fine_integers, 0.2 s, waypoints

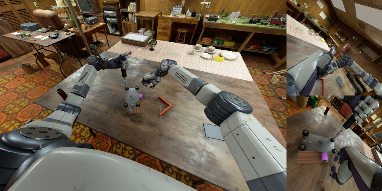R 604 183 157, 1 0 -100, 9 100 0, 7, tips 17 31 106, 18 63 108, 7 44 74, -10 40 66, -21 39 60. L 562 288 333, -26 -96 -5, -96 26 -4, 0, tips 54 -100 78, 23 -37 60, 5 -30 62, -12 -28 58, -28 -41 72. Base. Head 22 49. Camera 122 29 657, 60 24 -76, 37 -93 0
60431,18336,15693,1351,31332,-20,732,1718,3083,10633,1799,6278,10781,663,4353,7445,-1013,4027,6591,-2096,3873,6002,56206,28814,33348,10191,-13922,10260,0,5398,-9954,7768,2265,-3681,6044,530,-3048,6173,-1165,-2820,5771,-2809,-4056,7247,0,0,0,3839,8618

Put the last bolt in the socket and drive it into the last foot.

60451,18358,15671,1352,31331,-22,855,1762,3044,10647,1820,6206,10695,662,4359,7462,-1023,4031,6542,-2115,3916,5973,56466,28703,33348,10221,-13935,10233,0,5401,-9948,7775,2202,-3866,5906,536,-3590,5608,-1124,-3295,5469,-2822,-4051,7087,-1,-43,-3,3820,8622
